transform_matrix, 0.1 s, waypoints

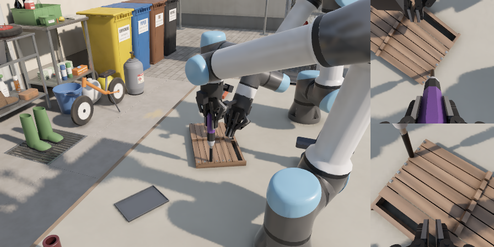R 322 -17 845, 22 38 -90, 87 -49 1, 9. L 357 133 957, 0 -1 -100, -89 46 0, 27. Camera 72 1046 1454, 34 -82 -47, -93 -38 -2
right matrix: 0.438 0.871 0.220 0.322 0.786 -0.490 0.376 -0.017 0.435 0.008 -0.900 0.845; gripper: 0.009
left matrix: -0.457 -0.889 -0.002 0.357 -0.889 0.457 -0.005 0.133 0.006 0.000 -1.000 0.957; gripper: 0.027

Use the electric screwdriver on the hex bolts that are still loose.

right matrix: 0.433 0.875 0.217 0.322 0.789 -0.485 0.378 -0.017 0.436 0.007 -0.900 0.844
left matrix: -0.456 -0.890 0.000 0.357 -0.890 0.456 -0.003 0.132 0.003 -0.002 -1.000 0.956; gripper: 0.017
